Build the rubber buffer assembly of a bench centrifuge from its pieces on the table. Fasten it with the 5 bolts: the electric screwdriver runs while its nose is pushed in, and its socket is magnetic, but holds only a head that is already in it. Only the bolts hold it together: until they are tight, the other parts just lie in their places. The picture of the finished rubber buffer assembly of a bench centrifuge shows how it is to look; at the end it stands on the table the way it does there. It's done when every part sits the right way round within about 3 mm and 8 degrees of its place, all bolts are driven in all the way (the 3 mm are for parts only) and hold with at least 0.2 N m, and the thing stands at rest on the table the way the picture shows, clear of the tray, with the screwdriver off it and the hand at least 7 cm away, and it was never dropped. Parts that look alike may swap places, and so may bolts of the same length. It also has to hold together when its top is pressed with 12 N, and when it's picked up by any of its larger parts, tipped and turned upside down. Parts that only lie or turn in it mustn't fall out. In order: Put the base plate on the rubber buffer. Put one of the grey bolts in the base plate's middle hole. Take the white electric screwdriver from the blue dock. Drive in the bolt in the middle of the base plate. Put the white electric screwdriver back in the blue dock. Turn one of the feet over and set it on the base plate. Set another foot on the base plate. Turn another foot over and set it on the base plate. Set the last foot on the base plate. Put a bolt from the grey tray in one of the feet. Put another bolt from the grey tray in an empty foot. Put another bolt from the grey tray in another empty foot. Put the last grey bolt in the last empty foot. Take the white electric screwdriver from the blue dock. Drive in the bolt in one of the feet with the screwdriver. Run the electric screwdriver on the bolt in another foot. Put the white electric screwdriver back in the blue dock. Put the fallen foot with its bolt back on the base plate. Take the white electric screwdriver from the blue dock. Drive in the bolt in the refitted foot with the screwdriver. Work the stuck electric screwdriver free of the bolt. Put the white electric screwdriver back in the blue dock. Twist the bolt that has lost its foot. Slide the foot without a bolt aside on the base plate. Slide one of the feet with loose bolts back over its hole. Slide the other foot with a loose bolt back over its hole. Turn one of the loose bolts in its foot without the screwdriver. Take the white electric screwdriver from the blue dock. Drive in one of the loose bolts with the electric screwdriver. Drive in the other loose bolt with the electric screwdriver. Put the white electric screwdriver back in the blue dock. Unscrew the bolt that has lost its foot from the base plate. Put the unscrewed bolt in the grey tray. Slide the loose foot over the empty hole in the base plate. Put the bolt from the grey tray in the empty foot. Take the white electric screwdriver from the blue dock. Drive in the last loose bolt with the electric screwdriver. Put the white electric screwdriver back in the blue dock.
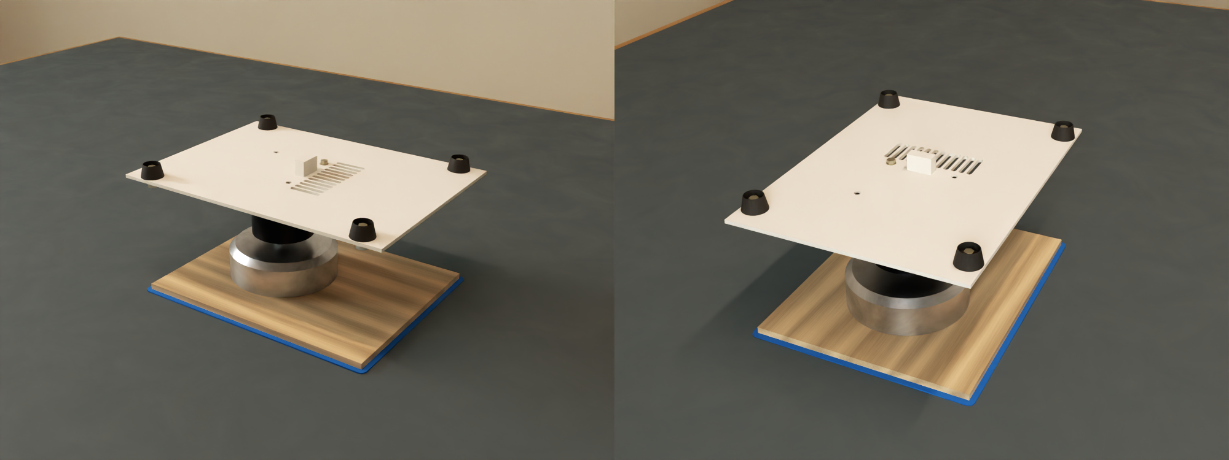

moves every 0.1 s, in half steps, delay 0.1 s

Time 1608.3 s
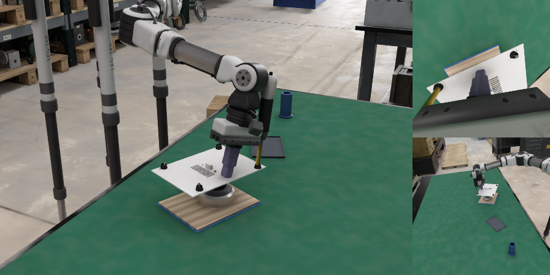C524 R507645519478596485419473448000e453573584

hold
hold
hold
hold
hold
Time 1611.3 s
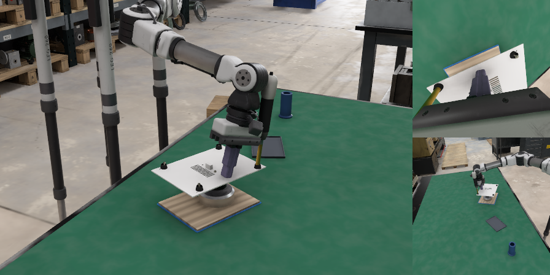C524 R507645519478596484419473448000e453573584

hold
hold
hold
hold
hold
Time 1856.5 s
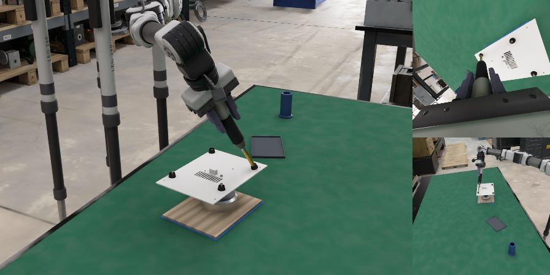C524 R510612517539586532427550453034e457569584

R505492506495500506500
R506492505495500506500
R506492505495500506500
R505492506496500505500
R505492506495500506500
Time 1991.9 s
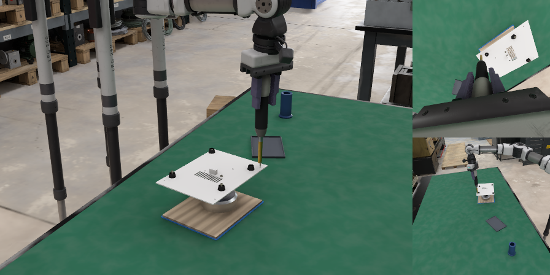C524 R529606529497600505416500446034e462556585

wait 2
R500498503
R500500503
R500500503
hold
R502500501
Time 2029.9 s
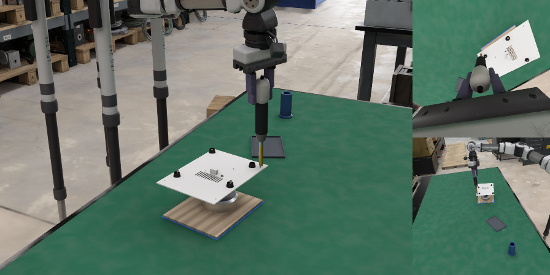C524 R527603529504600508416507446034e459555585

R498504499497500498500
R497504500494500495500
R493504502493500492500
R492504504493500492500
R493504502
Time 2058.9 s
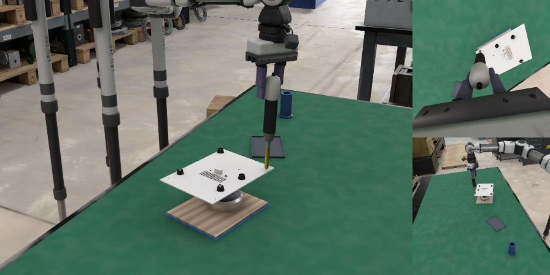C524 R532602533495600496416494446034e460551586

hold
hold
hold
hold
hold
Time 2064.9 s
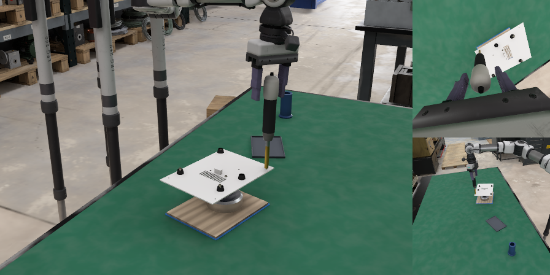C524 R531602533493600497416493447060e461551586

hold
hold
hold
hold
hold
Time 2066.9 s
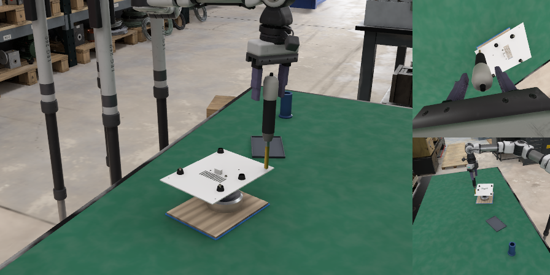C524 R531602533493600497416493447060e461551586

hold
hold
hold
hold
hold
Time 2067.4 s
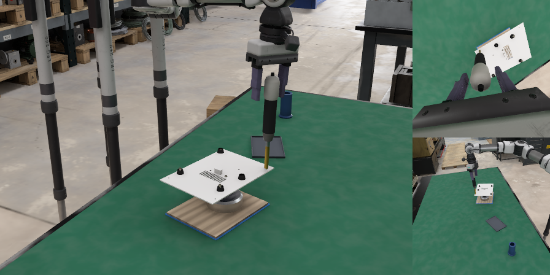C524 R531602533493600497416493447060e461551586

hold
hold
hold
hold
hold
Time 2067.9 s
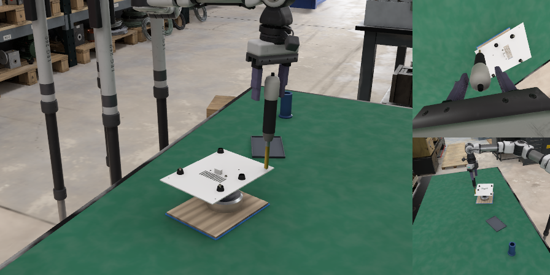C524 R531602533493600497416493447060e461551586

hold
hold
hold
hold
hold
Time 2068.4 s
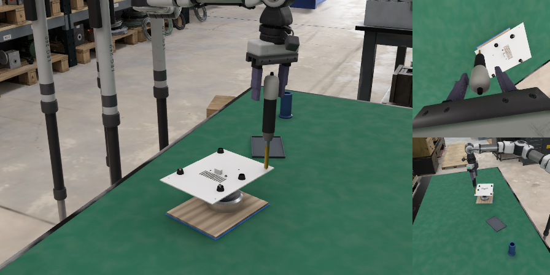C524 R531602533493600497416493447060e461551586

hold
hold
hold
hold
hold
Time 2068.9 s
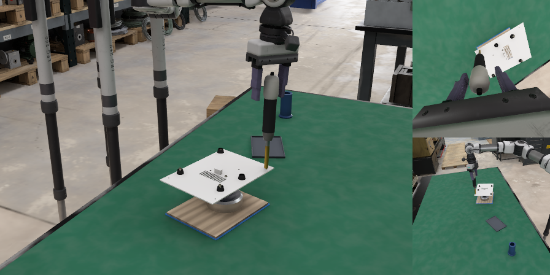C524 R531602533493600497416493447060e461551586

hold
hold
hold
hold
hold
hold
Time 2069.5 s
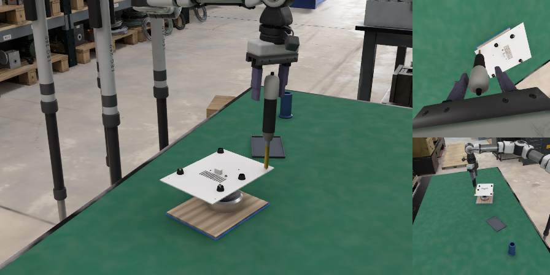C524 R531602533493600497416493447060e461551586

hold
hold
hold
hold
hold
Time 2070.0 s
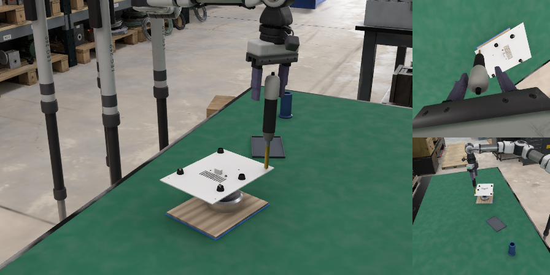C524 R531602533493600497416493447060e461551586

hold
hold
hold
hold
hold
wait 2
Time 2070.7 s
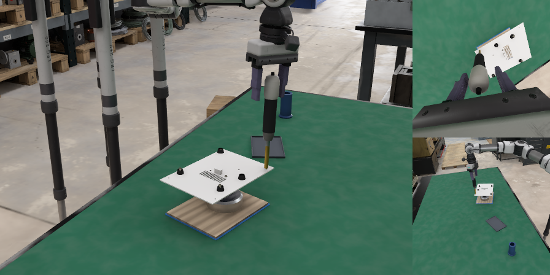C524 R531602533493600497416493447060e461551586

hold
hold
hold
hold
hold
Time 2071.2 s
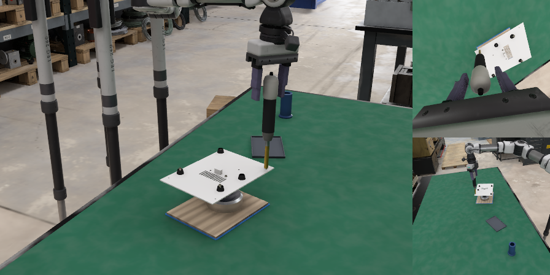C524 R531602533493600497416493447060e461551586

hold
hold
hold
hold
hold
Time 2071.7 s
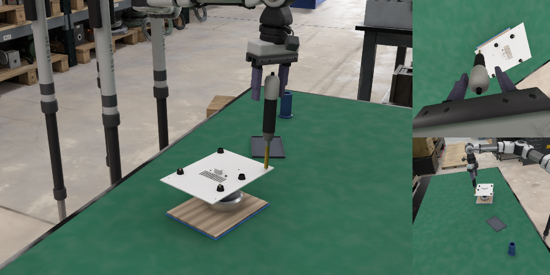C524 R531602533493600497416493447060e461551586

hold
hold
hold
hold
hold
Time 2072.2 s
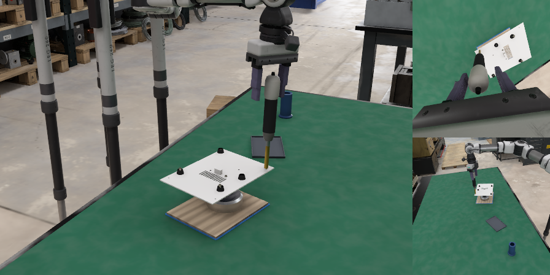C524 R531602533493600497416493447060e461551586

hold
hold
hold
hold
hold
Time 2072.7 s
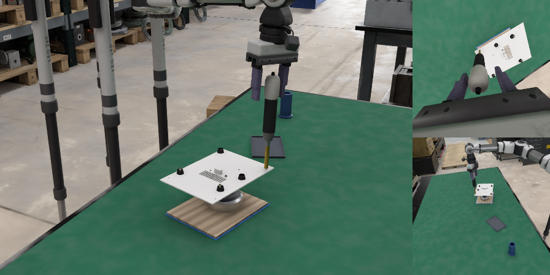C524 R531602533493600497416493447060e461551586

hold
hold
hold
hold
hold
hold
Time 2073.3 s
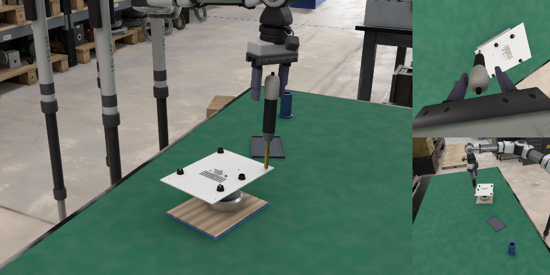C524 R531602533493600497416493447060e461551586

hold
hold
hold
hold
hold
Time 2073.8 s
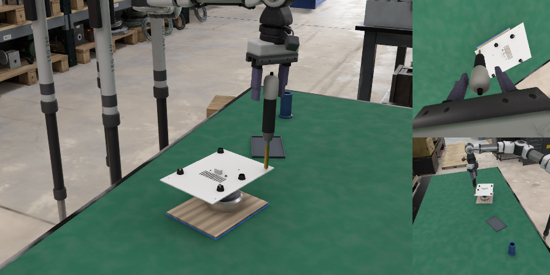C524 R531602533493600497416493447060e461551586

hold
hold
hold
hold
hold
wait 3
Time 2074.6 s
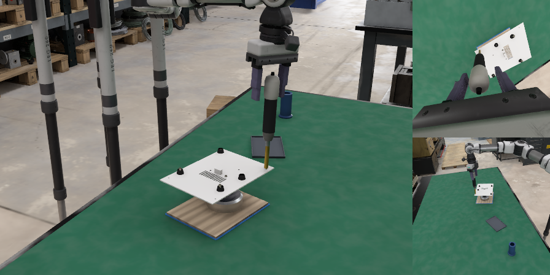C524 R531602533493600497416493447060e461551586

hold
hold
hold
hold
hold
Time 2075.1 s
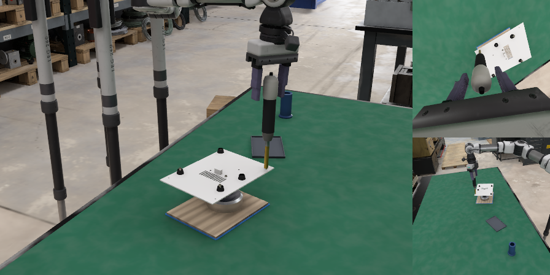C524 R531602533493600497416493447060e461551586

hold
hold
hold
hold
hold
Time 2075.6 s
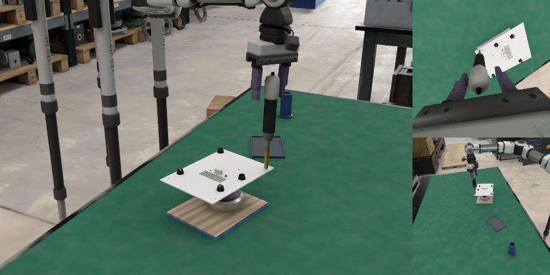C524 R531602533493600497416493447060e461551586

hold
hold
hold
hold
hold
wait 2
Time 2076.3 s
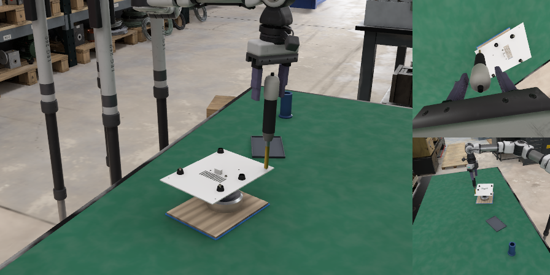C524 R531602533493600497416493447060e461551586

hold
hold
hold
hold
hold
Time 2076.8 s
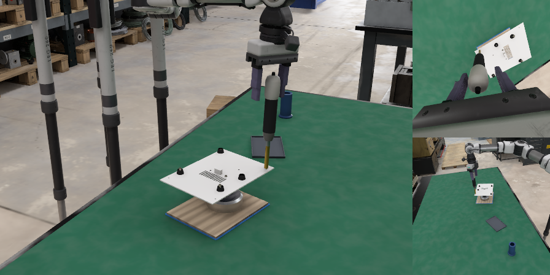C524 R531602533493600497416493447060e461551586

hold
hold
hold
hold
hold
hold
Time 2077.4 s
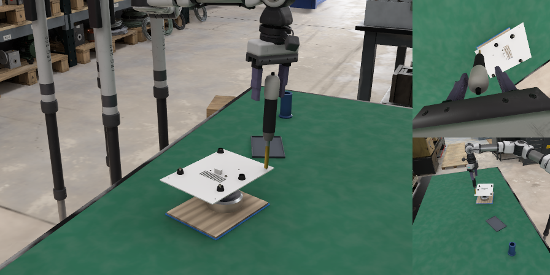C524 R531602533493600497416493447060e461551586

hold
hold
hold
hold
hold
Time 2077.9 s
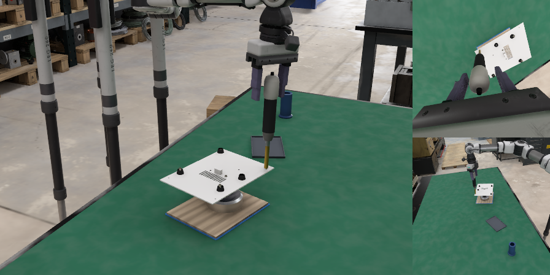C524 R531602533493600497416493447060e461551586

hold
hold
hold
hold
hold
hold
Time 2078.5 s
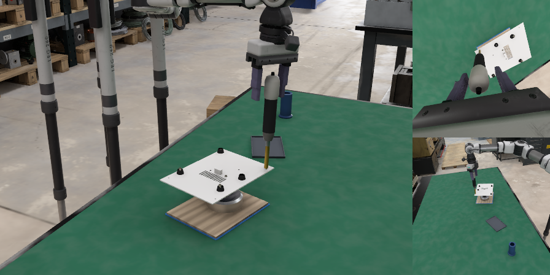C524 R531602533493600497416493447060e461551586

hold
hold
hold
hold
hold
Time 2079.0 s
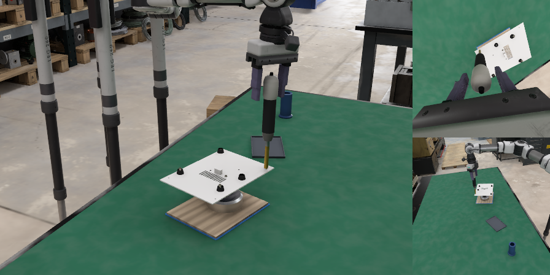C524 R531602533493600497416493447060e461551586

hold
hold
hold
hold
hold
hold
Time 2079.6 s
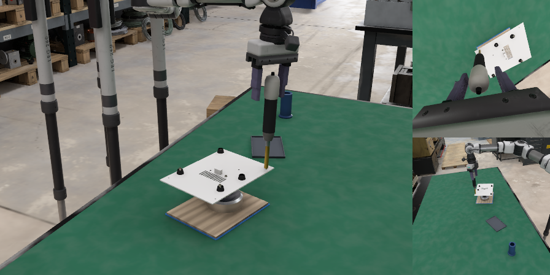C524 R531602533493600497416493447060e461551586

hold
hold
hold
hold
hold
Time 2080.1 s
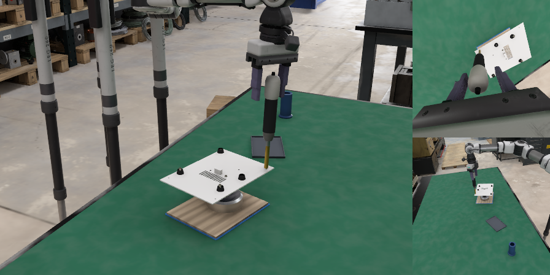C524 R531602533493600497416493447060e461551586

hold
hold
hold
R500500500500498500500
R500500500498494499500
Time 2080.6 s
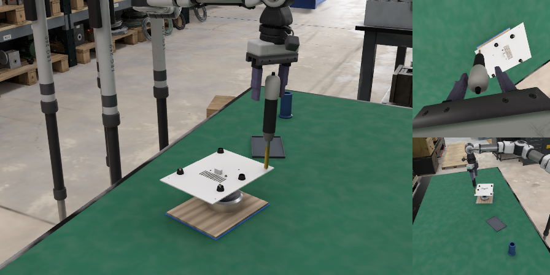C524 R531602533493600497416493446060e461551586

R501500498498490499500
R501500498498486499500
R502502497497482500500
R505502496496478499500
R505502496496476499500
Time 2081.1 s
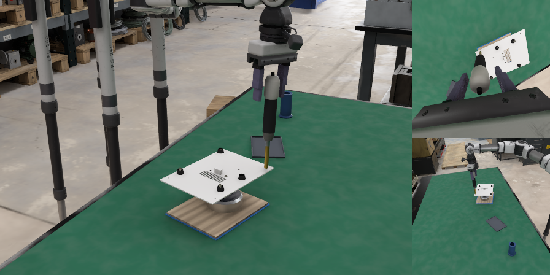C524 R532603532494600494422492437060e460551586

R504500498496476499500
R504500498497482500500
R502500497497488500500
R502500497498492499500
hold
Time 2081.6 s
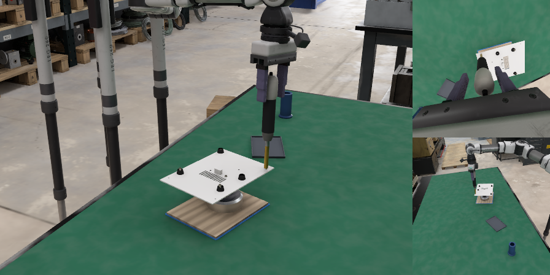C524 R533603531496599490434490426060e459552586

R500500500
hold
hold
hold
hold
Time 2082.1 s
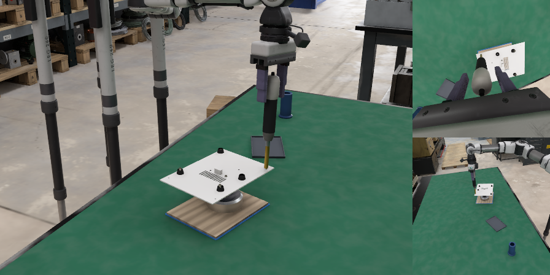C524 R533603531497599490434491425060e459552586

hold
hold
hold
hold
hold
hold
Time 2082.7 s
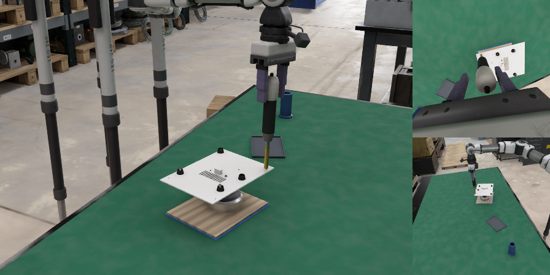C524 R533603531497599490434491425060e459552586

hold
hold
hold
hold
hold
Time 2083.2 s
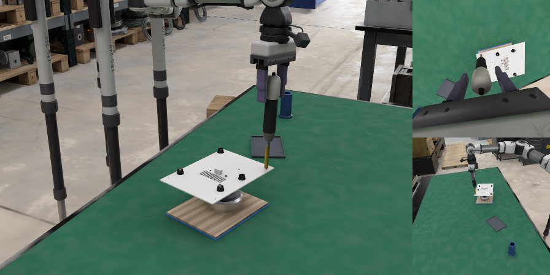C524 R533603531497599490434491425060e459552586

hold
hold
hold
hold
hold
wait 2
